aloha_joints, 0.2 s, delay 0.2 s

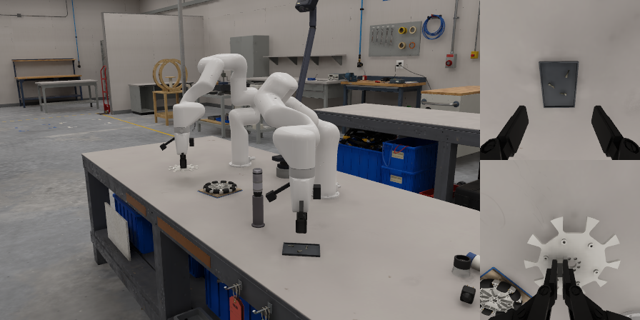R joints 83 0 -69 142 0 38 41, 452 -232 854, 1 0 -100, -45 -89 -1, 7. L joints 17 54 -72 102 56 69 -115, 494 676 852, -1 -1 -100, -68 -74 1, 88. Camera 1298 1582 1344, -53 -82 -24, -84 55 -2
[0.297, 0.949, -1.255, 1.781, 0.970, 1.201, -2.005, 0.99, 1.441, -0.004, -1.196, 2.476, -0.008, 0.657, 0.719, 0.08]

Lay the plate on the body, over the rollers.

[0.297, 0.949, -1.255, 1.781, 0.971, 1.201, -2.006, 0.99, 1.556, 0.065, -1.074, 2.435, 0.098, 0.669, 0.686, 0.00]
